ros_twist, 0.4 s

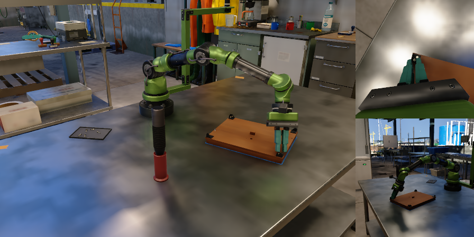R 643 69 45, 30 -30 -91, -73 -68 -1, 11. Camera 1079 -730 534, -71 57 -40, 63 78 -2

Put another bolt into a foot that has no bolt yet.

twist: {linear: {x: -0.028, y: -0.041, z: 0.057}, angular: {x: 0.03, y: 0.03, z: -0.35}}
gripper: {position: 0.011}
